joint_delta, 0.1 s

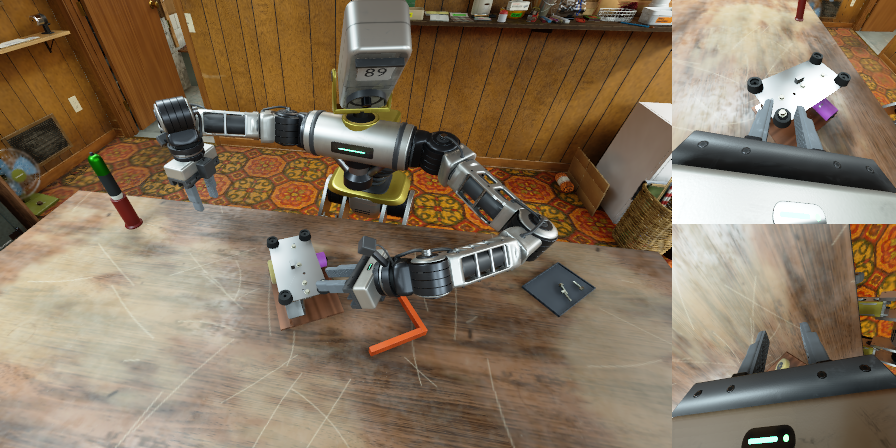R joints 106 61 -76 109 -73 113 -38, 379 -280 172, 0 0 -100, -100 0 0, 44. L joints 78 48 -69 93 -49 63 -64, 473 70 133, -3 -88 -48, -99 9 -10, 30. Torso joints 221. Base. Camera 822 219 635, -69 -26 -68, -34 94 -1

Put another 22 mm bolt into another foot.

L507512510493511522497500 B500500500
